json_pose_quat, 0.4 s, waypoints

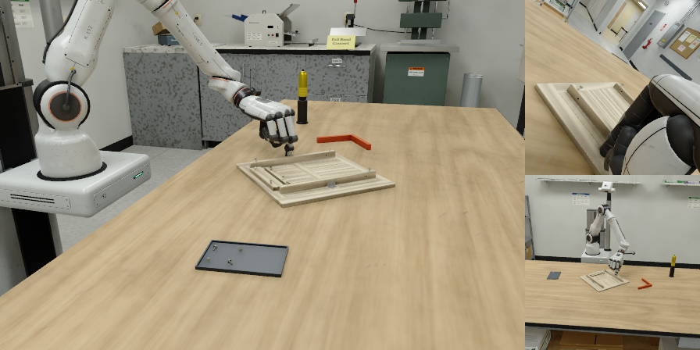R 570 284 788, 32 -12 -94, 88 -34 34, 0, tips 30 63 114, 25 67 177, 9 62 106, -14 57 94, -31 55 84. Base. Camera 858 -901 1167, -28 90 -34, 96 29 -1
{"arm": {"position": [0.570, 0.284, 0.788], "rotation": [0.143, 0.812, 0.558, 0.098], "gripper": 0.000, "thumb": [0.030, 0.063, 0.114], "index": [0.025, 0.067, 0.177], "middle": [0.009, 0.062, 0.106], "ring": [-0.014, 0.057, 0.094], "little": [-0.031, 0.055, 0.084]}, "base": [0.000, 0.000, 0.000]}

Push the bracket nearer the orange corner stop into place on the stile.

{"arm": {"position": [0.575, 0.279, 0.787], "rotation": [0.143, 0.812, 0.557, 0.097], "index": [0.024, 0.068, 0.177]}}
